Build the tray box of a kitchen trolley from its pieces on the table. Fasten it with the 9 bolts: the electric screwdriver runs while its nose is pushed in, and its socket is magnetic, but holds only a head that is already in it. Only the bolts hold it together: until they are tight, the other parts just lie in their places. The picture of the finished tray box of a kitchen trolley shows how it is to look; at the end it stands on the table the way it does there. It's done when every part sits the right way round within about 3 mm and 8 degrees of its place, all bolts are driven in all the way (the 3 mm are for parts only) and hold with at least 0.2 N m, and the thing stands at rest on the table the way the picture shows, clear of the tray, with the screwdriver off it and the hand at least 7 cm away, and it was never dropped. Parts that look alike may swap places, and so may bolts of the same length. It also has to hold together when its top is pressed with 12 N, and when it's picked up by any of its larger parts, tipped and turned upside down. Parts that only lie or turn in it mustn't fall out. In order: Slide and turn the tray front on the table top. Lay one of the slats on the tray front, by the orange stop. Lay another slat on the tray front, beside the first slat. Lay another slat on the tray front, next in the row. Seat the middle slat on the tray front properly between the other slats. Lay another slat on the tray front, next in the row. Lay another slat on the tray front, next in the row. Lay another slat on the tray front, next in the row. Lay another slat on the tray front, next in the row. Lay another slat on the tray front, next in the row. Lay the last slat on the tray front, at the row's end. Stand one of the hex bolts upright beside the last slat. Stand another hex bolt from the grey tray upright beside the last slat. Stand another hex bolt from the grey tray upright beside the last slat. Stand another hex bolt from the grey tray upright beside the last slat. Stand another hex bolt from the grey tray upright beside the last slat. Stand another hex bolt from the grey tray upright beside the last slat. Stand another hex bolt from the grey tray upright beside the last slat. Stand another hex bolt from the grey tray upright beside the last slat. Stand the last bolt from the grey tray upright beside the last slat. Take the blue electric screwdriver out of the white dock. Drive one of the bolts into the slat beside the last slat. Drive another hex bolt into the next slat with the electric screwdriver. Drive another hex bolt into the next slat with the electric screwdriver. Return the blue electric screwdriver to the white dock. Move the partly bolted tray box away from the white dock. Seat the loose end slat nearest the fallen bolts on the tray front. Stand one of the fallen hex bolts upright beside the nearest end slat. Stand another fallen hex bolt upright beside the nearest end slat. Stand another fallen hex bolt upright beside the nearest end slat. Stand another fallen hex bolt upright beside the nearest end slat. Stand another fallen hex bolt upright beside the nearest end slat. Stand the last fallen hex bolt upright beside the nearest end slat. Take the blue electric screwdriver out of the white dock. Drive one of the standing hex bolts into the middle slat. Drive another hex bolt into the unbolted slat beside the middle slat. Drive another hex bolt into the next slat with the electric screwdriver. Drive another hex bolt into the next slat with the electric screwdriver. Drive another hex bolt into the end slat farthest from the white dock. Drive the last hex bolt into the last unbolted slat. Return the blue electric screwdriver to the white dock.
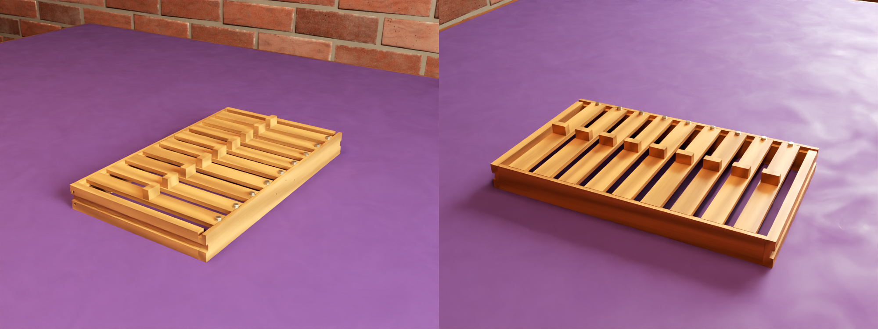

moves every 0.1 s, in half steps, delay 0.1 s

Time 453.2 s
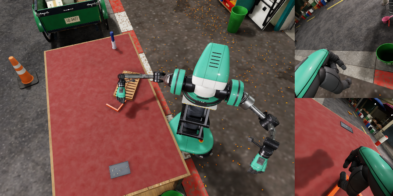C555 R447873491503598479495479402003t517534607i518560608m507543574r490540566l479539560e521852546 L657830340499600500551500586014t515474624i515433626m506457575r490460566l479461559e709827420

B537517516
B533515515
B528512512
B521509509
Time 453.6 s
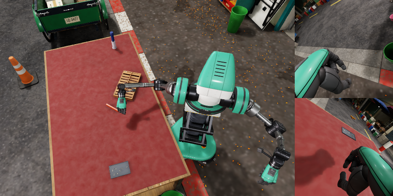C555 R450873466504598480500480402003t517534607i518560608m507543574r490540566l479539560e522852524 L667830325499600500547500589014t515474624i515433626m506457575r490460566l479461559e716827407

B512506505
hold
hold
hold
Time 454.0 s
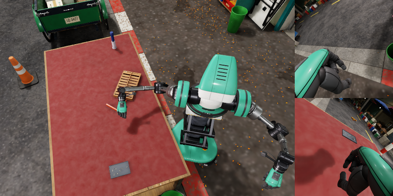C555 R451873460504598480501480402003t517534607i518560608m507543574r490540566l479539560e522852516 L670830321499600500545500589014t515474624i515433626m506457575r490460566l479461559e718827403

hold
hold
hold
hold
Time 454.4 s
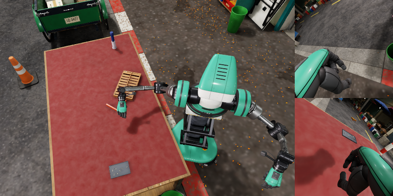C555 R451873460504598480501479402003t517534607i518560608m507543574r490540566l479539560e522852516 L670830321499600500545500589014t515474624i515433626m506457575r490460566l479461559e718827403

hold
hold
hold
hold
R501500497
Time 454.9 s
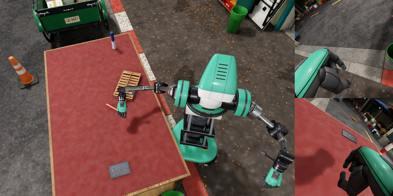C555 R451873460504598479501479402003t517534607i518560608m507543574r490540566l479539560e522852516 L670830321499600500545500589014t515474624i515433626m506457575r490460566l479461559e718827403

R499500487
R497502471
R495504447503498501500
R494504425505498501500
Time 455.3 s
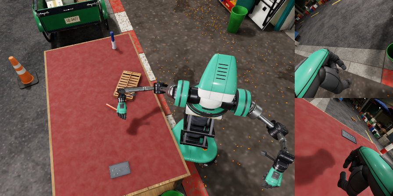C555 R451873456504598480501480402003t517534607i518560608m507543574r490540566l479539560e521852515 L670830322499600500545500589014t515474624i515433626m506457575r490460566l479461559e718827403

R494506409505498501500
R493510400504498502500
R490510395504498502500
R490508395504498502500
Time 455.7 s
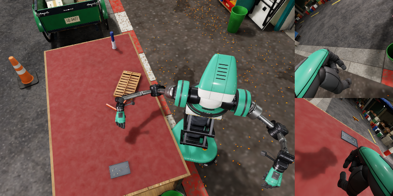C555 R449875436504599484504484401003t517534607i518560608m507543574r490540566l479539560e514852509 L670830322499600500545500589014t515474624i515433626m506457575r490460566l479461559e718827403

R490508395504498502500
R490508395504498502500e447478452
R490506395504498502500
R490506395504498502500
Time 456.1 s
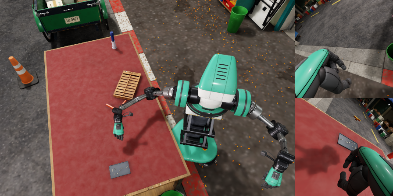C555 R447877413503599488506488401003t517534607i518560608m507543574r490540566l479539560e503848499 L670830322499600500545500589014t515474624i515433626m506457575r490460566l479461559e718827403

R491506392504498502500
R491508392504498502500
R492508394502498503500
R491508397502498503500
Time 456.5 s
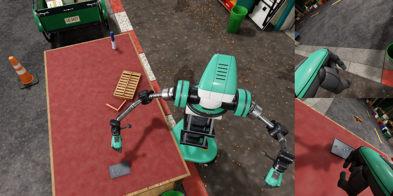C555 R445879390502600492508492401003t517534607i518560608m507543574r490540566l479539560e492841485 L670830322499600500545500589014t515474624i515433626m506457575r490460566l479461559e718827403

R490506399501498502500
R489506405501498502500
R491506413502498503500
R493504421502498503500
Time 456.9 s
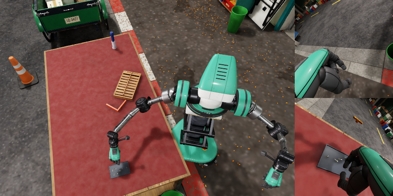C555 R443881369502600495510495401003t517534607i518560608m507543574r490540566l479539560e488837464 L670830322499600500545500589014t515474624i515433626m506457575r490460566l479461559e718827403

R496504440501500502500
R500502461501500502500
R502500483
hold
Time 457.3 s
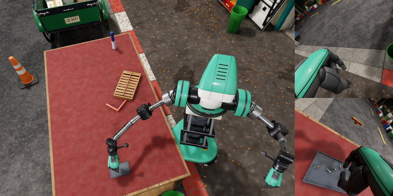C555 R443882358501600497511497401003t517534607i518560608m507543574r490540566l479539560e491836447 L670830321499600500545500589014t515474624i515433626m506457575r490460566l479461559e718827403

R500500500
hold
hold
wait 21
R503502501t500499500i500501500
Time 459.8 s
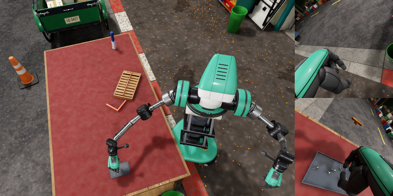C555 R443882358500600497511496401003t517534607i518560608m507543574r490540566l479539560e491836447 L670830322499600500545500589014t515474624i515433626m506457575r490460566l479461559e718827403

R507510500500502500500
R514522501500504500500
R523536503500506500500
R525544504500508500500
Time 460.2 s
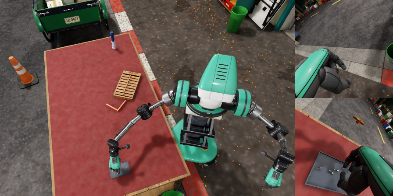C555 R445885358500600497508497400004t517533607i518560608m507543574r490540566l479539560e491838448 L670830321499600500545500589014t515474624i515433626m506457575r490460566l479461559e718827403

R520540502
R511530503
R505520501499502498500
R501512502
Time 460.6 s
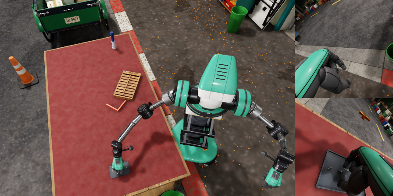C555 R448893359500600497505497400004t517533607i518560608m507543574r490540566l479539560e493842452 L670830322499600500545500589014t515474624i515433626m506457575r490460566l479461559e718827403

R500504500500500500500
hold
hold
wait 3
R501502502
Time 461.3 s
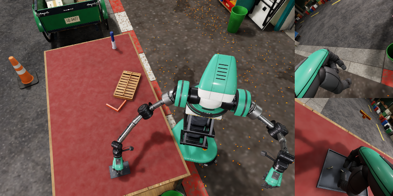C555 R448894359501600496505496400004t517533607i518560608m507543574r490540566l479539560e493842452 L670830322499600500545500589014t515474624i515433626m506457575r490460566l479461559e718827403

R501504502
R500504500
R500504500
hold
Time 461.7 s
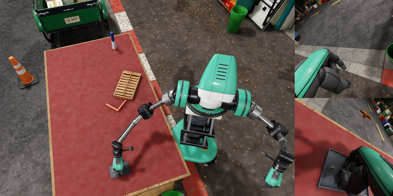C555 R449895359501600496505496400004t517533607i518560608m507543574r490540566l479539560e493843452 L670830322499600500545500589014t515474624i515433626m506457575r490460566l479461559e718827403

R498502501
R500502500
R500502500
hold
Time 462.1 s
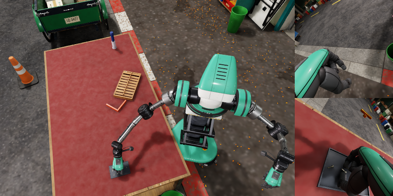C555 R448896359501600496505496400004t517533606i518560608m507543574r490540566l479539560e493843452 L670830322499600500545500589014t515474624i515433626m506457575r490460566l479461559e718827403

R500500500
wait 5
Rt500503500i500497500
Rt500505500i500495500
Ri500495500
Ri501495500
